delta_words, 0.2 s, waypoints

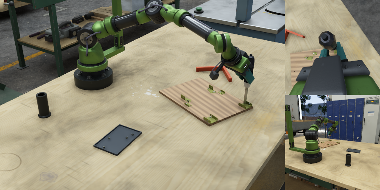R 372 619 1247, 54 76 35, 55 0 -84, 28. Camera 1503, -1 48 88, 100 2 0

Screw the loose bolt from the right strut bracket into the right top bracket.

R up 1 tipaway 0 close 28
